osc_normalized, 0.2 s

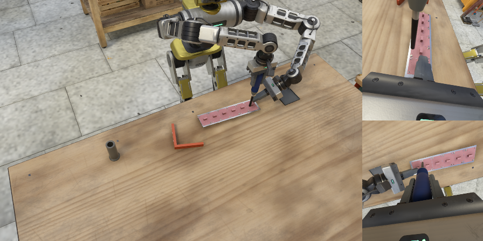R 450 54 973, 0 0 -100, 0 -100 0, 32. L 425 92 817, -7 -84 -54, -100 8 0, 0. Base. Camera 1167 -568 1876, -56 21 -80, 35 94 0

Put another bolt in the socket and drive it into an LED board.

[0.000, 0.000, 0.000, 0.000, 0.000, 0.000, 1.00, -0.001, -0.005, 0.002, 0.000, 0.000, 0.000, 1.00, 0.000, 0.000, 0.000]
